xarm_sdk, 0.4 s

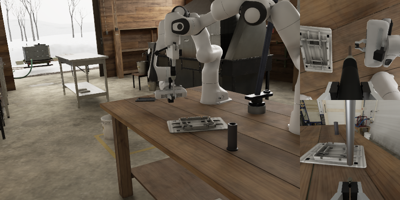R 414 -273 106, 32 94 -15, 95 -32 2, 2. L 423 -241 317, 3 -1 -100, -34 -94 0, 32. Camera 1281 1202 523, -42 -87 -24, -89 45 -6
right.set_servo_cartesian([413.5, -273.4, 106.1, 172.2, -81.5, 78.9])
right.set_gripper_position(20)
left.set_servo_cartesian([423.3, -240.6, 317.4, -179.9, -1.8, -20.1])
left.set_gripper_position(335)

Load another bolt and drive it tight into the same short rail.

right.set_servo_cartesian([421.0, -249.9, 102.8, 182.4, -82.4, 68.2])
right.set_gripper_position(0)
left.set_servo_cartesian([423.4, -240.7, 318.3, -179.9, -1.8, -20.1])
left.set_gripper_position(4)
